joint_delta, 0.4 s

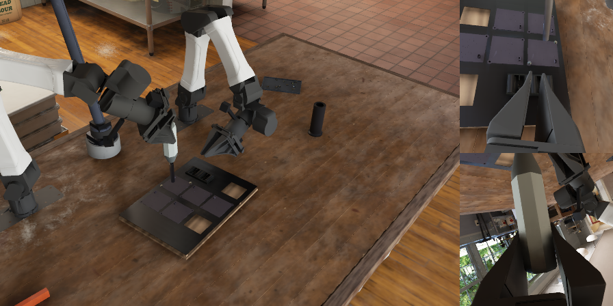R joints 35 -10 107 31 63 -4, 325 -23 221, 31 78 -54, -84 50 23, 34. L joints 3 8 134 36 30 92, 312 118 88, -3 -86 -50, -100 3 0, 12. Camera 1034 -653 883, -51 62 -60, 75 66 4

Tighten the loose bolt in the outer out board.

R622467542414641484490 L465508493521500474500
